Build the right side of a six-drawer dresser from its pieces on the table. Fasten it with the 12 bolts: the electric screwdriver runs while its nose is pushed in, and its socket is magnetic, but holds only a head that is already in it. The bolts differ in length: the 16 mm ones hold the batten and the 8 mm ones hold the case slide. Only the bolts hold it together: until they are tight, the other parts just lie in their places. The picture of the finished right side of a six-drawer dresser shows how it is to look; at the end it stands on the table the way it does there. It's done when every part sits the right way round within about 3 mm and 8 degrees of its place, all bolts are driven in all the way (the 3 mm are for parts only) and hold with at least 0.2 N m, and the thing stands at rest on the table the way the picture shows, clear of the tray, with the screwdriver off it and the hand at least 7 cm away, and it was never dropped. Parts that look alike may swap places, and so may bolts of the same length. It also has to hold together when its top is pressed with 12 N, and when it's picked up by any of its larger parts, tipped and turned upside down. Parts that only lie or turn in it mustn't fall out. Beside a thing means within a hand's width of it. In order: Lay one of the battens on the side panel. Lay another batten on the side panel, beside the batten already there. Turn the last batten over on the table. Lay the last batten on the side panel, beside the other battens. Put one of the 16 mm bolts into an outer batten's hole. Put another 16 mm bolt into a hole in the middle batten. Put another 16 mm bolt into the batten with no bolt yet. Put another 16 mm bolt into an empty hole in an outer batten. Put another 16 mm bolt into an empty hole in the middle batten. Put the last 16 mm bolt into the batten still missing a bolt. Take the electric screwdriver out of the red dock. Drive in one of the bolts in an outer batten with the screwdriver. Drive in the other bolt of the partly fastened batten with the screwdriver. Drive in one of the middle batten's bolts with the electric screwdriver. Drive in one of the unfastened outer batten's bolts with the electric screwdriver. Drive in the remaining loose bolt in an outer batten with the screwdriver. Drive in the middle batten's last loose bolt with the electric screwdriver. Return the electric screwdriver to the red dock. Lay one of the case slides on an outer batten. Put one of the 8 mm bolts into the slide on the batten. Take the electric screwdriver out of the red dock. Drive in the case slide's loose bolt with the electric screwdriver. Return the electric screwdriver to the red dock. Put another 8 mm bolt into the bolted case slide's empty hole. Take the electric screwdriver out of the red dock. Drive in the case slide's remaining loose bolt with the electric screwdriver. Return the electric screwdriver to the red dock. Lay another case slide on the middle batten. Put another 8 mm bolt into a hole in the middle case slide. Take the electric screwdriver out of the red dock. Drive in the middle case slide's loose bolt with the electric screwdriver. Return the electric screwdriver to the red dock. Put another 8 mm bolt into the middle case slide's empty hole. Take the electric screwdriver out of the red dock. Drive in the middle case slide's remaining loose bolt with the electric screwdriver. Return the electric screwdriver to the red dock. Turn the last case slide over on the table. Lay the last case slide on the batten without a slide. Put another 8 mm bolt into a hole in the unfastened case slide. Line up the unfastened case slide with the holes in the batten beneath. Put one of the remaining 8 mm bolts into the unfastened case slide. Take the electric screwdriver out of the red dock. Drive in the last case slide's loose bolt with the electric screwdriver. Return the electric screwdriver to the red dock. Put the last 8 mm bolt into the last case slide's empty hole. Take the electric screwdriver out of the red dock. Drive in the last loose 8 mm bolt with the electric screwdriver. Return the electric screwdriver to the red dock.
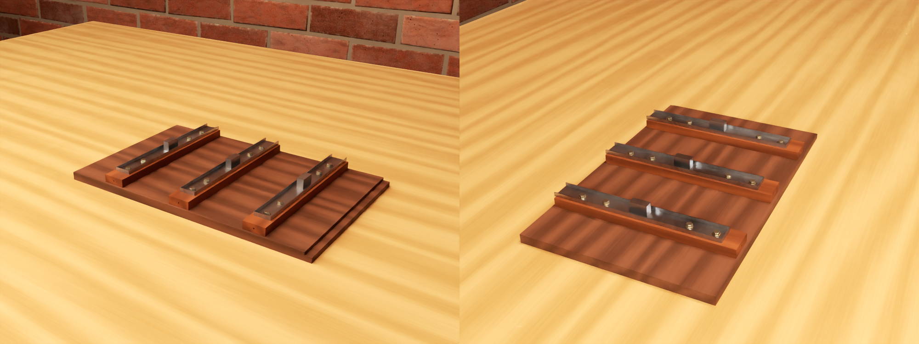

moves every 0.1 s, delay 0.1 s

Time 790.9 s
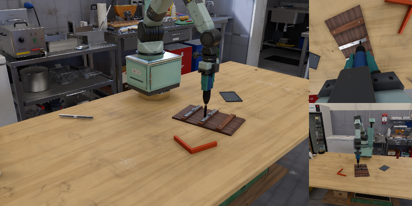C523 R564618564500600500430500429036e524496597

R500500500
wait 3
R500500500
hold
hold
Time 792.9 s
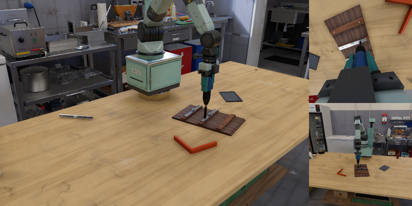C523 R564619564501600500430500429036e524497596

hold
R501500500
hold
hold
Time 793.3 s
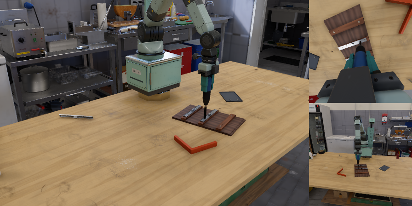C523 R564620564501600500430500429036e525497596

R499499500
R499500500
hold
hold
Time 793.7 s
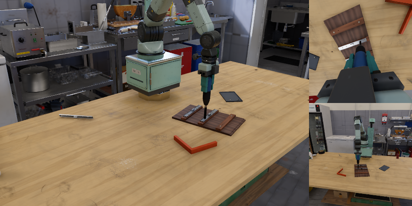C523 R564620564501600500430500429036e524497596

hold
hold
Re522497516
hold
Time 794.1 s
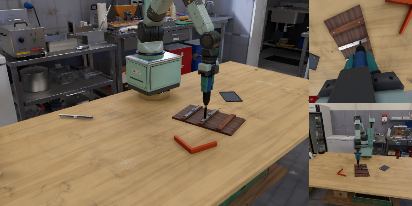C523 R564620564501600500430501429036e527496598

hold
R500499500
hold
hold
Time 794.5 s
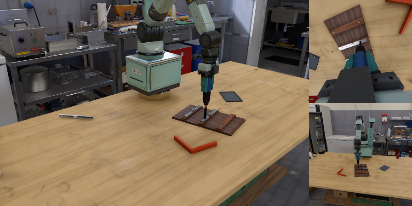C523 R564620564501600500430500429036e530496600

hold
R499501500
R499502500
hold
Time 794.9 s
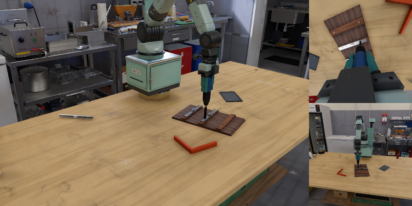C523 R564620564501600500430500429036e530496600

R499502500
R499503500
hold
hold
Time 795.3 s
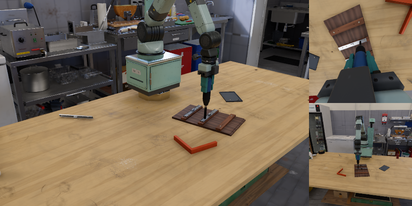C523 R564620563501600500430501429036e530497599

hold
hold
R499503501
hold
